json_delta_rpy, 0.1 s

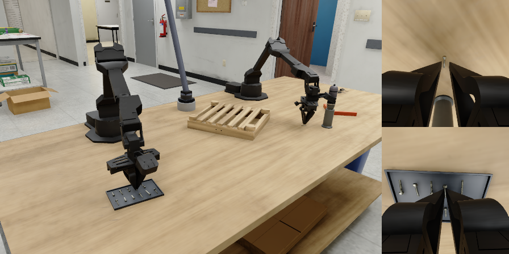R 515 -609 15, -1 1 -100, 8 100 1, 2. L 550 271 22, 0 0 -100, -69 72 0, 12. Camera 1199 -961 512, -71 59 -37, 64 77 0

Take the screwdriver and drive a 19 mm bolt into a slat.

{"right": {"grip": 0.01}, "left": {"position": {"x": -0.7, "y": 0.3, "z": -4.4}, "rotation": {"roll": 0.2, "pitch": 0.4, "yaw": -0.1}}}
